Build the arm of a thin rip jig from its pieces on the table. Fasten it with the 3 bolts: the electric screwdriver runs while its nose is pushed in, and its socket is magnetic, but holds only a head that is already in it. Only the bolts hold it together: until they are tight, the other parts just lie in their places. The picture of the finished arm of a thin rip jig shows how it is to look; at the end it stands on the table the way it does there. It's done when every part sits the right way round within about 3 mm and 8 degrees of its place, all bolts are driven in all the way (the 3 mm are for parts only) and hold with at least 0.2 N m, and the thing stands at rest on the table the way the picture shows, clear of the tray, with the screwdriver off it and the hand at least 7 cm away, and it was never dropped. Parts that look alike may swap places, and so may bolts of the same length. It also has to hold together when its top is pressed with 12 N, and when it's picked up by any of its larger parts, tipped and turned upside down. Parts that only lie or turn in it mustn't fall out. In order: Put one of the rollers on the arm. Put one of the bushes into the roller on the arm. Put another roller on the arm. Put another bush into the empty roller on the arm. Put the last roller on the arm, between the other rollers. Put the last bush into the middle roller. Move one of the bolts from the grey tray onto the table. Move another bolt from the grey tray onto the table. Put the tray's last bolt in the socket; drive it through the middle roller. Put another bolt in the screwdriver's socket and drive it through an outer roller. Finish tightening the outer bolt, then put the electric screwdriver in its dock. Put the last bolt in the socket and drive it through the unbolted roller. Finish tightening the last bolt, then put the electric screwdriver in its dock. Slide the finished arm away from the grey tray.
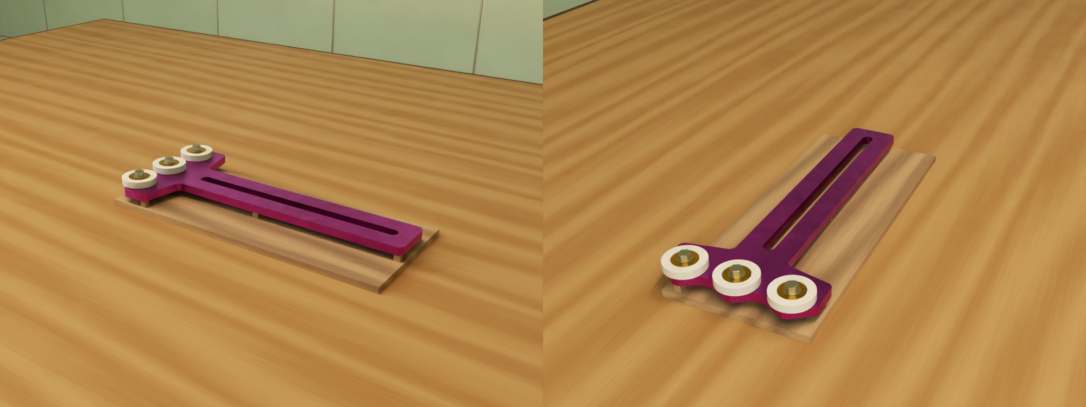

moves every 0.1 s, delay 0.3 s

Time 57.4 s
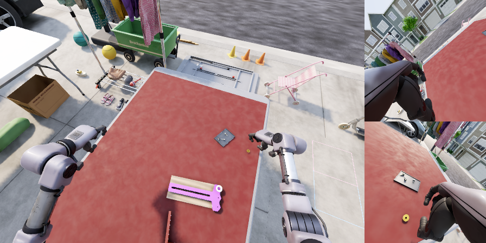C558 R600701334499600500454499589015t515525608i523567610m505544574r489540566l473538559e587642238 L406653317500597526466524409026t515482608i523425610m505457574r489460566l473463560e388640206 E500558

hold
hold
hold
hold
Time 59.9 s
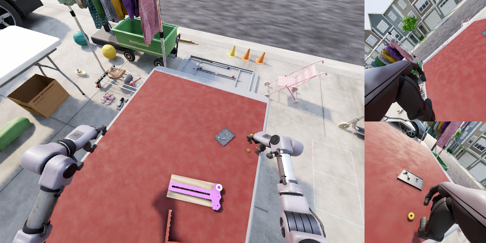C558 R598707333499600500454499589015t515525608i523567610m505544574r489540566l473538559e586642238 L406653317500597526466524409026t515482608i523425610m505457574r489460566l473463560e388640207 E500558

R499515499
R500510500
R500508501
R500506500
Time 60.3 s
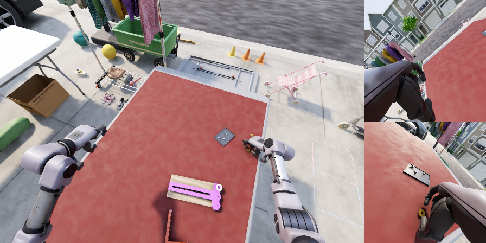C558 R596717332499600500454499589015t515525608i523567610m505544574r489540566l473538559e582643241 L406653317500597526466524409026t515482608i523425610m505457574r489460566l473463560e388640207 E500558

R500504500
hold
hold
hold
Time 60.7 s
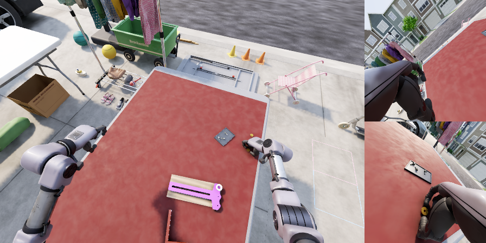C558 R597721332499600500454499589015t515526608i523567609m505544574r489540566l473538559e581642243 L406653317500597526466524409026t515482608i523425610m505457574r489460566l473463560e388640207 E500558

hold
hold
hold
hold
Rt500499501i500501501
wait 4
Rt499500501
hold
Ri500499500
R499500499t500503499i500497499m500500499r500500499l500500499
Rm500500497r500500497l500500497
Ri500497499
Rt500502500m500500497r500500497l500500498
Rm500500497r500500497l500500498
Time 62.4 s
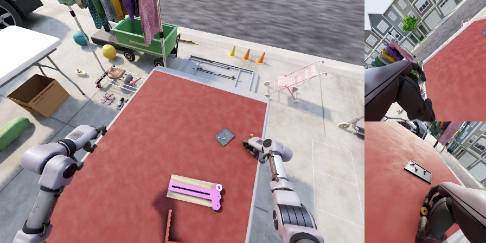C558 R597720332499600500454499589014t515526609i523566610m505544574r489540566l473538559e581642243 L406653317500597526466524409026t515482608i523425610m505457574r489460566l473463560e388640207 E500558

Rt500502500i500499500m500500497
Ri500498500r500501498l500501498
Rt500502500m500500498
Ri500498500
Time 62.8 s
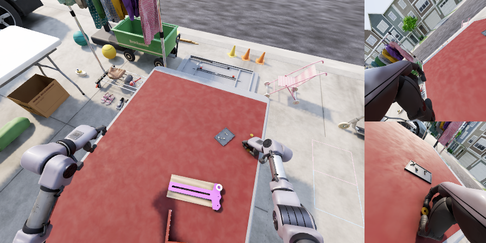C558 R596720332499600500454499589010t516529608i522564609m505544570r489540562l473538556e581642243 L406653317500597526466524409026t515482608i523425610m505457574r489460566l473463560e388640207 E500558

Rt500502500
Ri500498500
Rt500502499
Rt500502499
R500500500t500503499i500498499
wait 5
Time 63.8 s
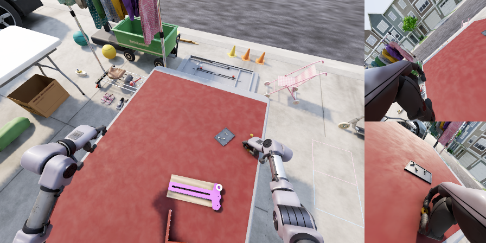C558 R596720332499600500454499589005t516532608i522561609m505544567r488541560l473539554e581642243 L406653317500597526466524409026t515482608i523425610m505457574r489460566l473463560e388640207 E500558

hold
hold
hold
hold
hold
hold
hold
Rt501502500
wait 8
R500500500
R499498500
R499497500i500498500
R499495499
R500491499i500498500
R498489497t500502499
R495488494500499500500
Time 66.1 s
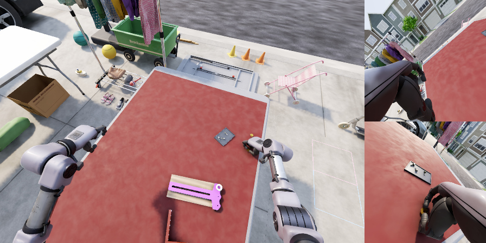C558 R596719332499600500454499589004t516533608i522560608m505544567r488541560l473539554e581642242 L406653317500597526466524409026t515482608i523425610m505457574r489460566l473463560e388640207 E500558

R490488490500498500500t500503499i500498499
R486488486500497500500
R482490482500496500500
R479491478500495501500
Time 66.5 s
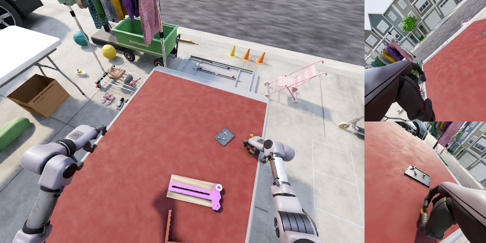C558 R595715331499600500454499589003t516533608i522559609m505544567r488541560l473539554e582644237 L406653317500597526466524409026t515482608i523425610m505457574r489460566l473463560e388640207 E500558

R475492474499495501500
R473494472499495500500
R471495471500494500500
R471495470500494501500
